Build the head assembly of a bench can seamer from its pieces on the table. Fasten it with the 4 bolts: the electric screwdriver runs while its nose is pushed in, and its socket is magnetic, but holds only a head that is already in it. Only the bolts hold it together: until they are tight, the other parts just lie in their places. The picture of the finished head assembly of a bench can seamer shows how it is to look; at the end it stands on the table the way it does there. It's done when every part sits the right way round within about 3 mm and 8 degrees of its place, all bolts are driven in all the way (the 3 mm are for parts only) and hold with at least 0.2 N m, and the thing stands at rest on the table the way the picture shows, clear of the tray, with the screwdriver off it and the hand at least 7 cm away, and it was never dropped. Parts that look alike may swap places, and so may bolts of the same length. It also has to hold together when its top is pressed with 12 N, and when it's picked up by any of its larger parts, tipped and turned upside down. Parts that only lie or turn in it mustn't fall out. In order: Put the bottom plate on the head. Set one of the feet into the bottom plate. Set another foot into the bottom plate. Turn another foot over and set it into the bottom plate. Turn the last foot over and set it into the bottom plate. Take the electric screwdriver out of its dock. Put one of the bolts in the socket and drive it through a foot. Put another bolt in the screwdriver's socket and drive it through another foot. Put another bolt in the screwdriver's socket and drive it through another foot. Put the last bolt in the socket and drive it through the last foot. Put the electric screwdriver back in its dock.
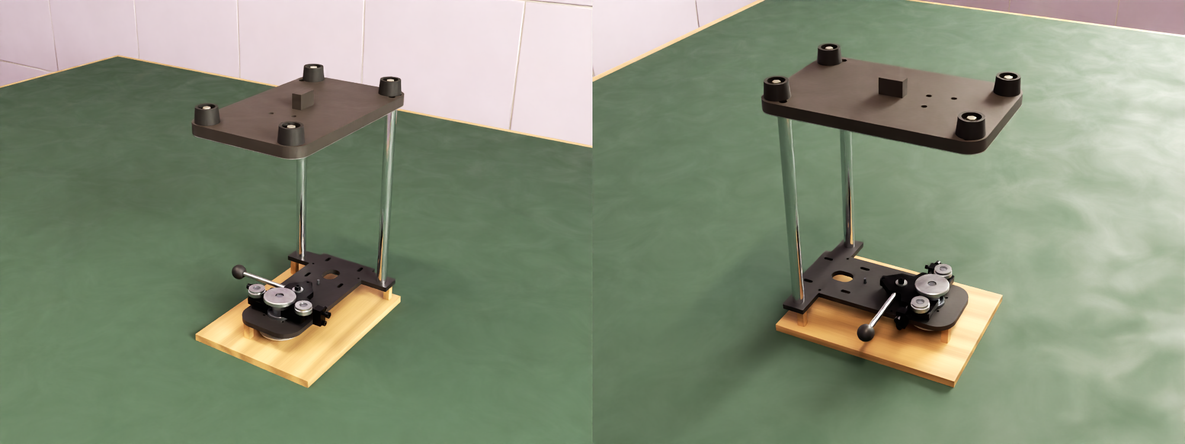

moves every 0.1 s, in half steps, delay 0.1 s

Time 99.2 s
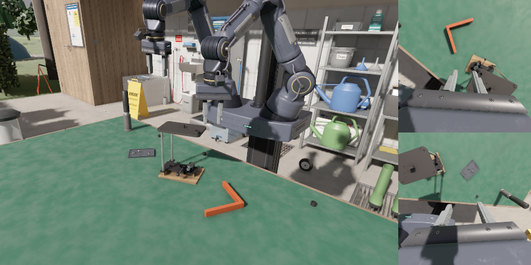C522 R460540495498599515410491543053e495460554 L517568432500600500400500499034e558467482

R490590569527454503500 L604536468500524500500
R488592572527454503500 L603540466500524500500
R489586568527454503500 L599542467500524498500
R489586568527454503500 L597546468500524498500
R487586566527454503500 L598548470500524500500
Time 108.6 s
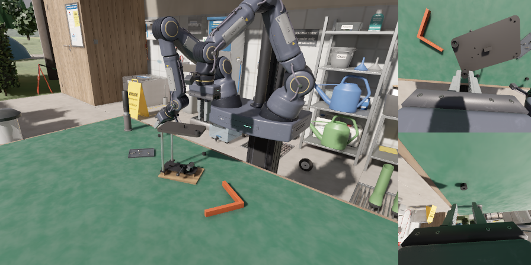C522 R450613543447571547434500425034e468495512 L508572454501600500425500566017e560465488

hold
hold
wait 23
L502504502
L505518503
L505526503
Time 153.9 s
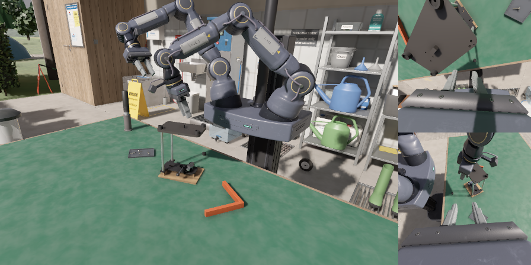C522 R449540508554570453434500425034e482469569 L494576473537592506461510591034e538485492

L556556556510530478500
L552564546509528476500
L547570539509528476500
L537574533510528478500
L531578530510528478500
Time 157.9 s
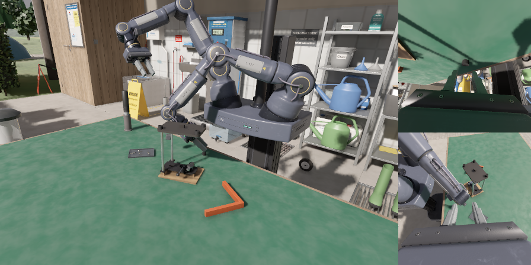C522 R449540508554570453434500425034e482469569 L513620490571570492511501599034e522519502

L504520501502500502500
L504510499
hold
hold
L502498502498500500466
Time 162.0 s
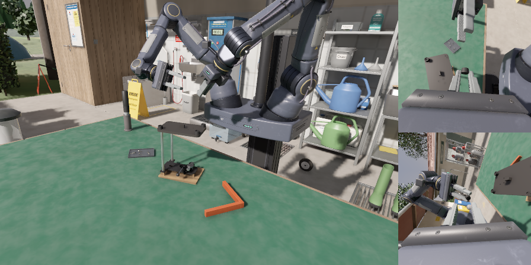C522 R489543476581511442477596486032e468479557 L504549464452577543563497577018e595460457

R550502457519518461500 L499478484505506513500
R537502470511512475500
R520500486
hold
hold
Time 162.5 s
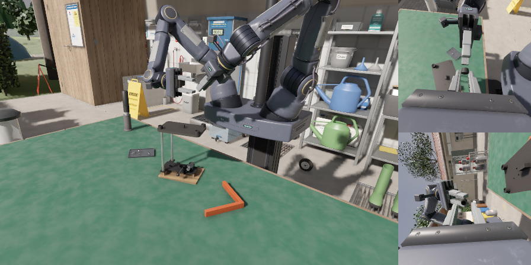C522 R498544467575499434500600499032e464482553 L504545461447571547566500575018e598461454

hold
R502498502500500500500
hold
hold
L502498502500500502500
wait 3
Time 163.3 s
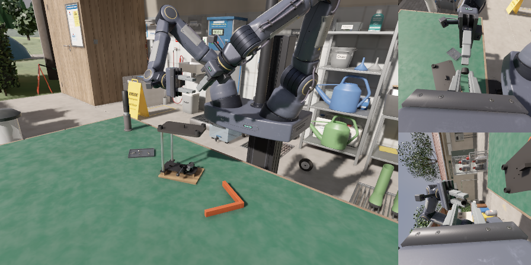C522 R498543467575499434500600499032e464482553 L504545461447571547566500575018e598461454

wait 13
R507500496
R520498488
R529496480
R529496482
R520498488
R511498494
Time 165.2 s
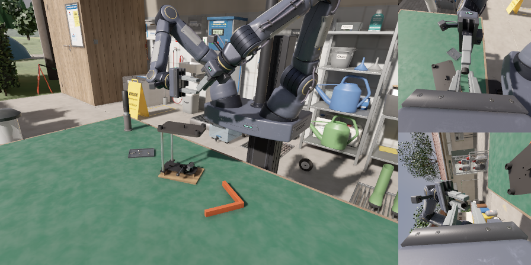C522 R502543464575499434500600499032e464482551 L504545461447571547566500575018e598461454

hold
hold
R502500502500500500468
hold
hold
R500498502
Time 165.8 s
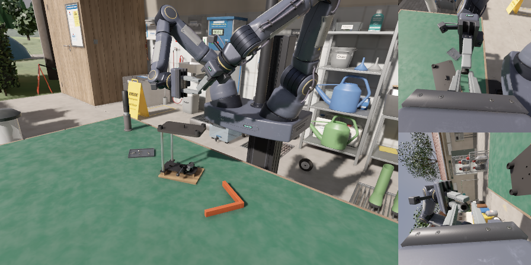C522 R504543463575499434500600499027e464482550 L504545461447571547566500575018e598461454

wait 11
L504498501500500500517
hold
hold
hold
hold
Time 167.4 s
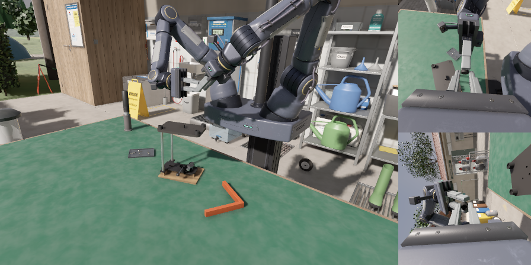C522 R504543463575499434501600499016e464482550 L504545461447571547566500575029e598461454

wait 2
L504496499
L508492498
R501498504 L513484493
R495498507 L518476488
R484502511506500507500 L516476487
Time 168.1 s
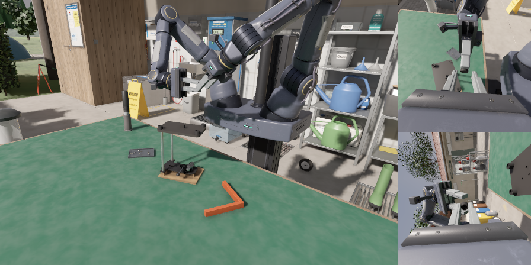C522 R503543463575499434500600499016e464482550 L505544461447571547566500575035e600460455

R474510514514500518500
R468520513527500531500 L504496499
R467530507537500539500
R464536501540500547500
R463540497541500549500
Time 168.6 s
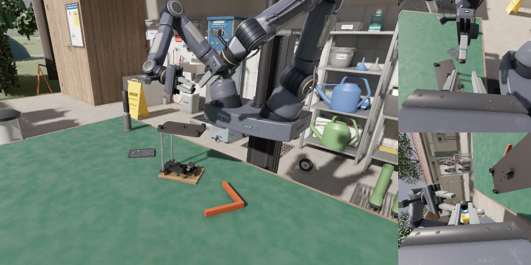C522 R496547466573525436482597516016e472475553 L507541459447571547566500575035e602460456

R463540497543500548500
R463538497543500548500
R463536497543500550500
R462536496543500550500
R463538497543500548500
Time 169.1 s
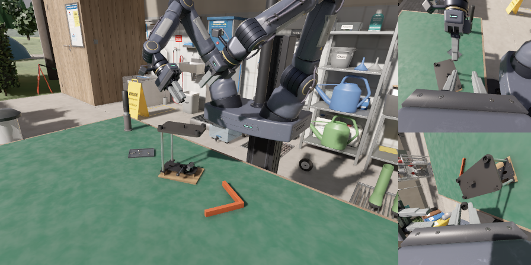C522 R486558465551573455445568548016e482467548 L507541459447571547566500575035e602460456

R463540499541500549500
R465540501540500547500
R468538503540500547500
R475536505535502540500
R485532505524500528500
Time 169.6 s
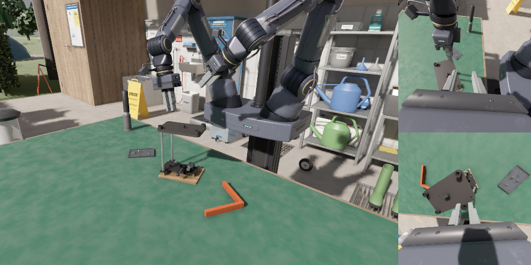C522 R476568464514598488426518564016e490466532 L507541459447571547566500575035e602460456

R493524504513500516500
R496512503506500507500
hold
hold
hold
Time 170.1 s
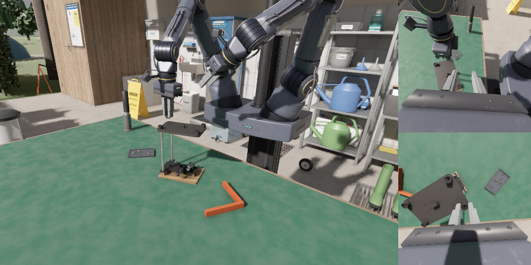C522 R474573465500600500425500566016e494467524 L507541459447571547566500575035e602460456

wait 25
R503508504
R505518505
R505520505
R502514502
R500510502
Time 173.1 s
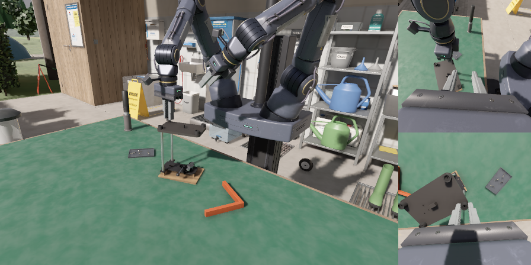C522 R475576465500600500425500566016e494467523 L507541459447571547566500575035e602460456

R500508502
R503506504
hold
hold
hold
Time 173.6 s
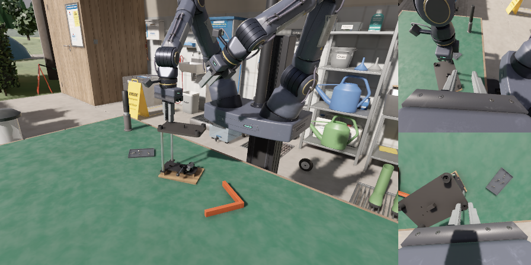C522 R474577465500600500425500566016e493468522 L507541459447571547566500575035e602460456

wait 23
R502502502502500500517
hold
hold
hold
hold
hold
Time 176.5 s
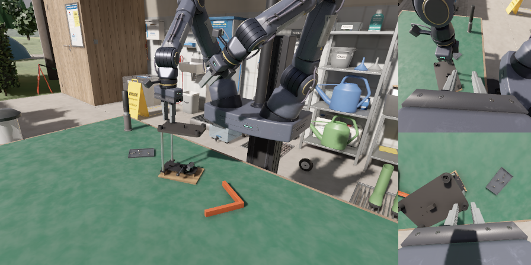C522 R475578465500600500425500566034e493468521 L507541459447571547566500575035e602460456

R500496502
R502482502
R502468502
R502462502
R500466500
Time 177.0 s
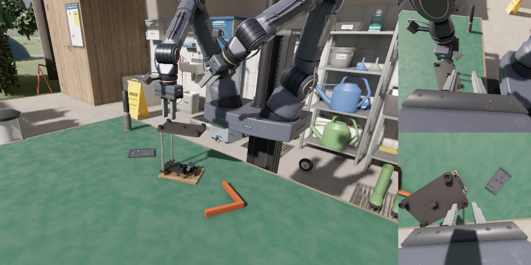C522 R475574465500600500425500566033e494467523 L507541459447571547566500575035e602460456

R498478500
hold
hold
hold
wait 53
B500494500
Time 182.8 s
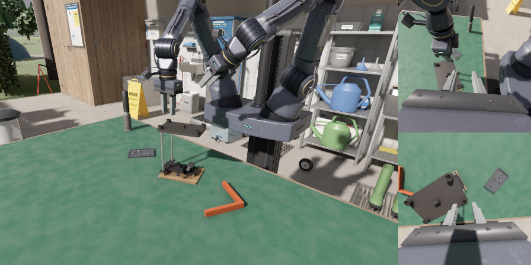C522 R474570465500600500425500566033e495466525 L507541459447571547566500575035e602460456

B500485500
B500473500
B500464500
B500454500
B499447500
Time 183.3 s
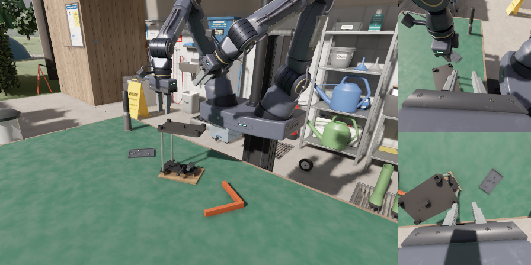C522 R467570471500600501425500566033e487466532 L500541465447570547566500575035e595460462

B499440500
B500435499
B500432499
B499430500
B499428500
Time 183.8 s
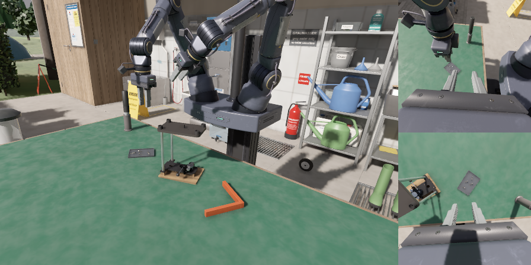C522 R444570492500600500425500566033e464466552 L476541486447571547567500575035e572460483

B500429499
B500431499
B499436500
B499443500
B500450500
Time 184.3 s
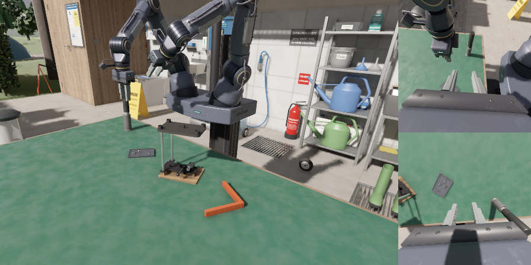C522 R417570516500600500425500566033e437466576 L449541510447571547567500575035e545460507

R504498499 B500459500
B500468500
B500479500
B500489500
hold
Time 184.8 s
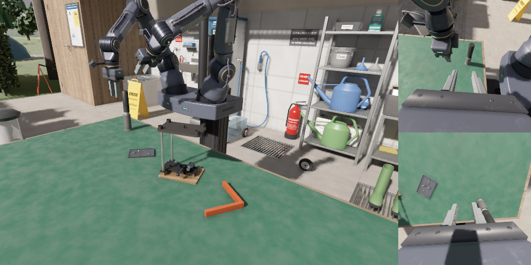C522 R402570529500600500425500566033e423466589 L435541523447571547567500575035e530460520

hold
hold
hold
hold
hold
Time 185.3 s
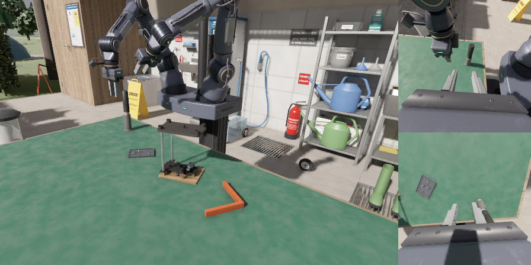C522 R402570530500600500425500566033e422466590 L434541523447571547567500575035e529460521

hold
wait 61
R492498512 L492504510499492494526
R477496529 L477512525499480486500
R457494550 L461522547497464474500
R442494563 L451532561495452466500
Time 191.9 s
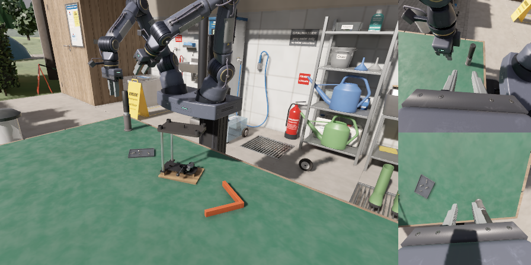C522 R400570532500600501425500566033e421466592 L432542525448573544562497579040e528459522

R433494573 L447534568494448462500
R432494577 L445532569496444460500
R438494574 L448530564496444462500
R440494574 L450532563494444462500e401510606
R439494572 L450536565494444460500
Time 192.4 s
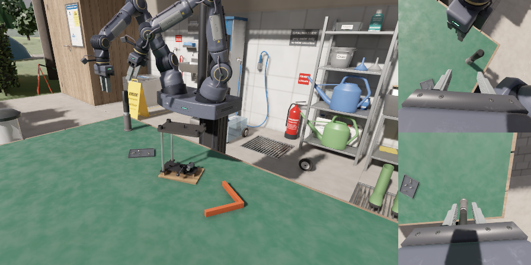C522 R383569550500600500425500566033e417464603 L419551541461590519518487597061e510458537

R441492569 L451538567496444460500
R451492557 L456540564496446462500
R462494545 L458542562497446464500
R477496527 L466540554496456470500
R490498512 L477540537498470480500
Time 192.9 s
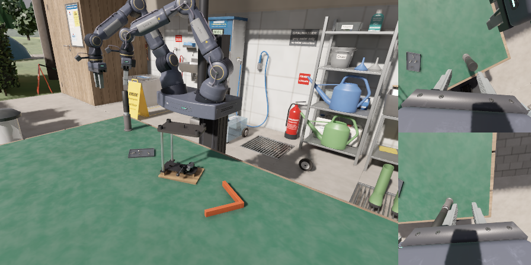C522 R370567565501600500425500566033e415464611 L408560556487599503471494596061e483469563

L488530523500482488500
hold
hold
L502498500
hold
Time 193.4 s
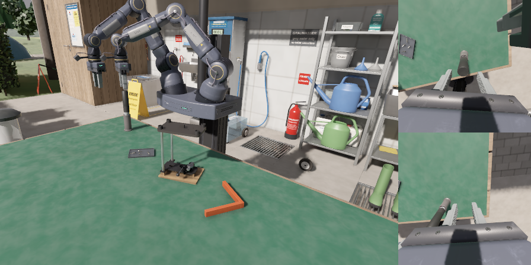C522 R368567567500600500425500566033e415464611 L403567563501600500452500588061e474477568

hold
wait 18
L504504499
L506526499
L510548498
L510558498
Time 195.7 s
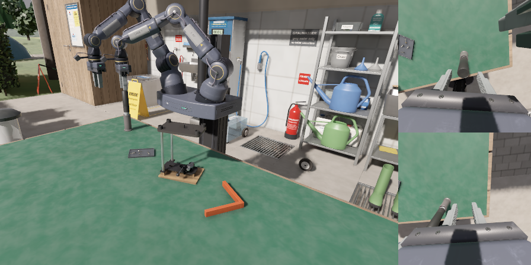C522 R368567567500600500425500566033e415464611 L403569563500600500452500588061e474477568

L506552501e484520510
L504554501
L502552502
L502546500
L502536498
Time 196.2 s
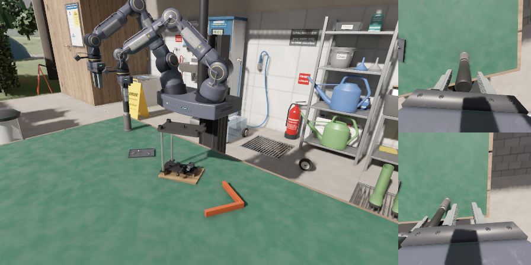C522 R368567567500600500425500566033e415464611 L404585563500600500452500588061e469483569

L502520500
hold
hold
L502498500500500502460
L502498500500500502460
L502498500500500500460
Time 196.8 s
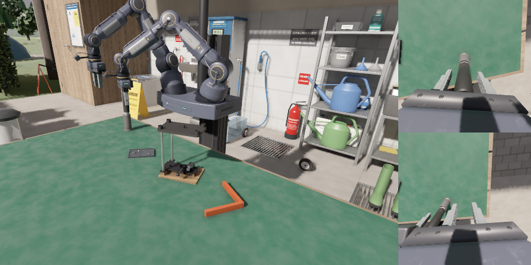C522 R368567567500600500425500566033e415464611 L404589563500600500452500588061e467485569

L502498500500500500460
L502498500500500500460
L502498502500500500467
hold
hold
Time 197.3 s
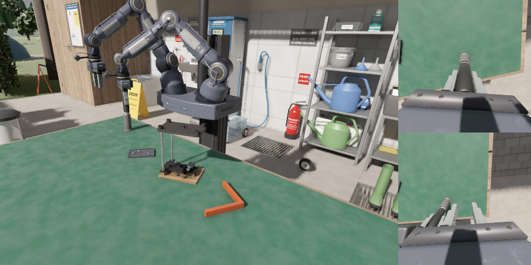C522 R368567567500600500425500566033e415464611 L404589563500600500452500588033e467485569

hold
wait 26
L502482502
L503458504
L502432502
L502416498
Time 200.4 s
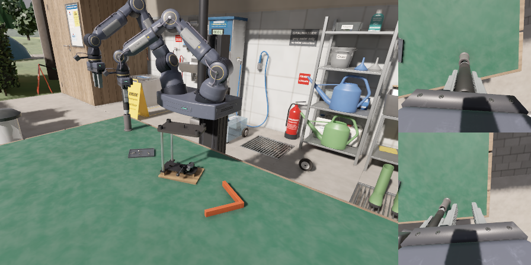C522 R368567567500600500425500566033e415464612 L404585563501600500452500588033e469483569

L501414496
L502416498
L502424500
L502434502
L502456502e511490504
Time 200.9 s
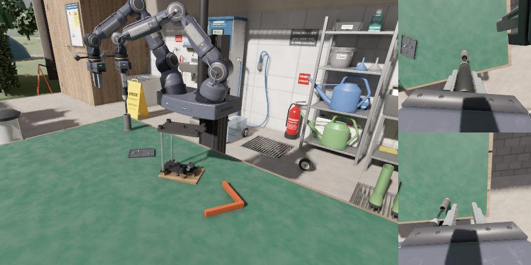C522 R368567567500600500425500566033e415464612 L403563563500600500452500588033e476476567

L502478500
hold
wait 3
L504496501
hold
hold
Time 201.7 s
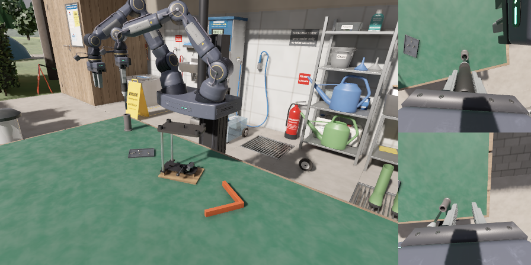C522 R368567567500600500425500566033e414464611 L403560563500600500452500588033e477475568

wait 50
R504498499500500500476
R518504486500494500500 L516492489502500502500
R534512466500486500500 L537484474505498505500
R554522446500478500500 L558478455507494507500
R566532433500472502500 L570478443512492510500
R573536430500468500500 L575482436514492509500
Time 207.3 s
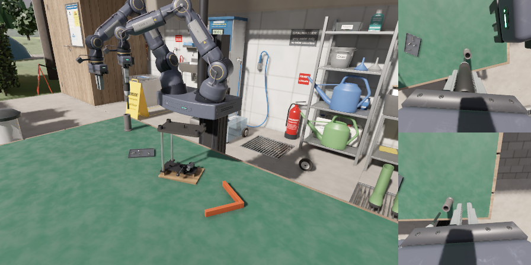C522 R373570561501600500419500559009e414465608 L410558558497600503451496587033e483469564

R575538427500466500500 L577486429515492511500
R573536430498468500500 L578488431513492512500e573466448
R574536432498468500500 L582490430512490510500
R575536429498466500500 L582490432514490509500
R573536430500466500500 L580492434515492511500
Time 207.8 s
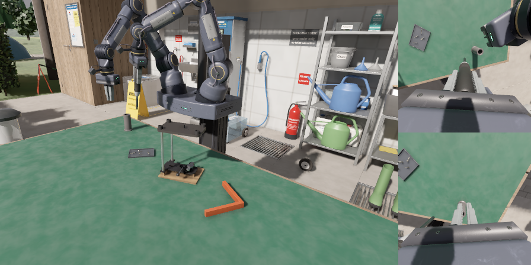C522 R392580543500600500406500533009e414468595 L429555540487598515446480582033e503458549

R573536430500468500500 L578492435515492511500
R575534429498468500500 L580494432515490511500
R573534430498468500500 L580494430514490509500
R571536430500466500500 L580496432512492510500
R569538431500468498500 L578494435512492510500
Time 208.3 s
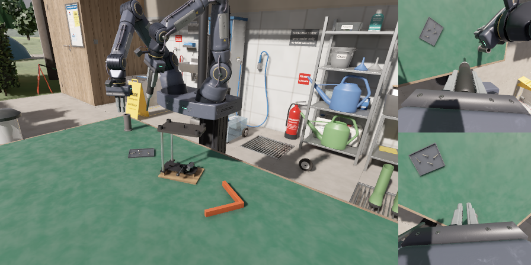C522 R411590524500600500400500504009e418475578 L449554523475593526442464573033e523456535

R571538430498468498500 L576492435513492512500
R571540430498466500500 L576492433515490511500
R572540432498468500500 L574492432515490511500
R570542432500468500500 L571492430513492512500
R570546432500468500500 L573490430513492512500
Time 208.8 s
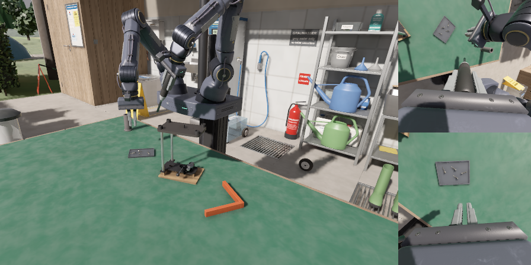C522 R429600506500600500403500475009e424486560 L469553505464586535441450563033e537457529

R566548435498468500500 L574492434514492509500e486506480
R564550442498470498500 L575492436514492509500
R552546455498478498500 L561494449510492508500
R537538470498486500500 L545494462507494507500
R520524486 L527494480
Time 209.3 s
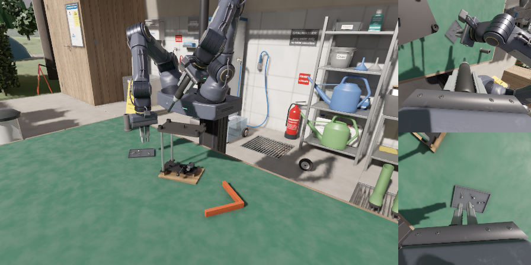C522 R445613489501600501413501451009e432502546 L488551488453578541442437552033e535459524

L511496494502500502500
hold
hold
hold
hold
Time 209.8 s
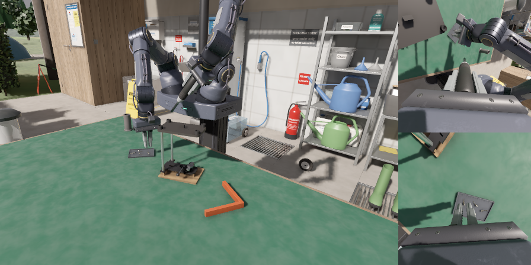C522 R447616487500600500414500448009e434505544 L491551485451576543443435550033e534460522

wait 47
R500500502500498500505
R503516504
R503538504500496500500
R503542504
R503532504500498500497
R501522504
